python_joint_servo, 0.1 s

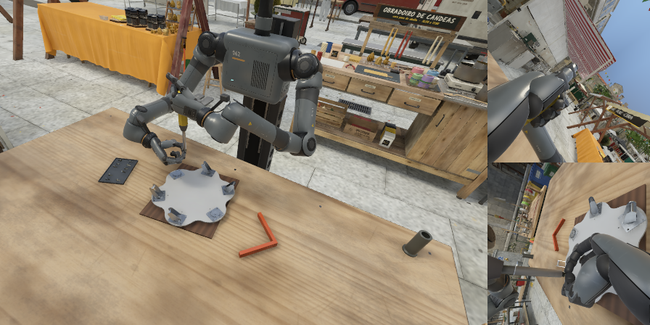R joints 13 27 -10 97 100 -83 41, 476 -64 136, -61 79 0, 69 53 -49, 0, tips 18 39 107, 24 52 108, 6 44 69, -13 41 61. L joints 27 22 -23 112 117 -52 31, 435 -106 369, -69 -70 16, -72 68 -15, 0, tips 69 -94 79, 24 -42 75, 6 -40 73, -13 -37 69. Torso joints 638. Camera 1036 405 690, -72 -30 -63, -46 88 11
right.servo_j([0.230, 0.466, -0.179, 1.687, 1.743, -1.441, 0.710])
right.gripper.move(0.000)
right.move_thumb(0.018, 0.039, 0.107)
right.move_index(0.024, 0.052, 0.108)
right.move_middle(0.006, 0.044, 0.069)
right.move_ring(-0.013, 0.041, 0.061)
left.servo_j([0.470, 0.383, -0.407, 1.953, 2.050, -0.913, 0.534])
left.gripper.move(0.000)
left.move_thumb(0.069, -0.094, 0.079)
left.move_index(0.024, -0.042, 0.075)
left.move_middle(0.006, -0.040, 0.073)
left.move_ring(-0.013, -0.037, 0.069)
torso.move(0.638)

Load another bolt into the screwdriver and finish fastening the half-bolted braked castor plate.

right.servo_j([0.229, 0.469, -0.179, 1.698, 1.742, -1.439, 0.718])
right.move_thumb(0.018, 0.042, 0.106)
right.move_index(0.024, 0.049, 0.105)
right.move_middle(0.006, 0.044, 0.068)
left.servo_j([0.473, 0.386, -0.407, 1.956, 2.047, -0.913, 0.535])
left.move_thumb(0.067, -0.095, 0.079)
left.move_index(0.024, -0.043, 0.071)
left.move_middle(0.006, -0.042, 0.068)
left.move_ring(-0.013, -0.038, 0.065)
